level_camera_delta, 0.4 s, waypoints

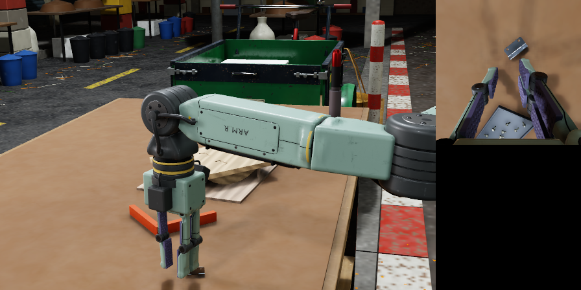R -74 445 875, 0 100 0, 84 0 -54, 30. Base. Camera 483, -1 28 96, 100 2 0

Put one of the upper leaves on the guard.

R508501505500421500500
